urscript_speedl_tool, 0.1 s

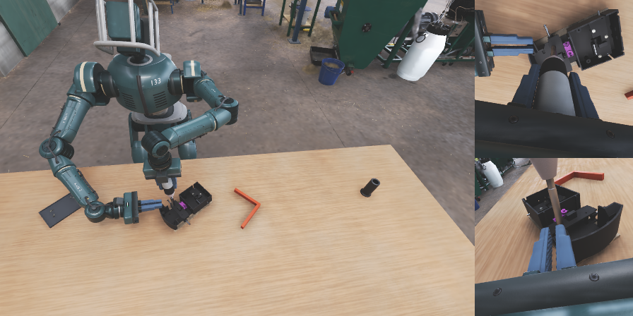R -257 797 439, 93 20 30, 31 0 -95, 7. L -203 680 449, 0 100 0, 99 0 15, 37. Base. Camera 863, 5 75 65, 100 -6 0

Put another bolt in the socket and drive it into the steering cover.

speedl(in_tool([0.000, 0.000, 0.000, 0.00, 0.00, 0.00]), a=5) # right
rq_move(235) # right
speedl(in_tool([0.000, 0.000, 0.021, 0.00, 0.00, 0.00]), a=5) # left
rq_move(255) # left
set_base([0.000, 0.000, 0.00])
